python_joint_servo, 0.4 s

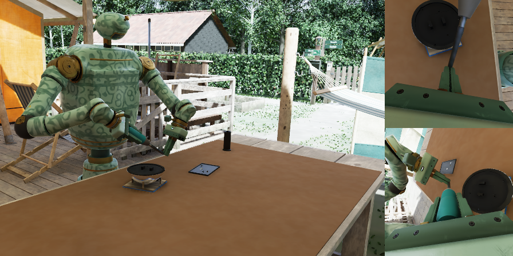R joints 23 45 -21 119 108 -78 26, 433 -145 188, 20 79 -58, 58 -57 -58, 38. L joints 50 13 -50 86 98 -107 -18, 467 -11 102, -12 -46 -88, -97 25 0, 2. Torso joints 324. Base. Camera 1463 -1126 522, -60 78 -20, 79 61 3
right.servo_j([0.402, 0.789, -0.367, 2.070, 1.879, -1.364, 0.460])
right.gripper.move(0.038)
left.servo_j([0.878, 0.221, -0.870, 1.506, 1.703, -1.871, -0.317])
left.gripper.move(0.002)
torso.move(0.324)
base.move(0.000, 0.000, 0.000)

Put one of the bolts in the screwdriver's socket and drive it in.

right.servo_j([0.403, 0.788, -0.369, 2.071, 1.873, -1.364, 0.464])
right.gripper.move(0.028)
left.servo_j([0.877, 0.219, -0.869, 1.503, 1.709, -1.869, -0.318])
left.gripper.move(0.017)
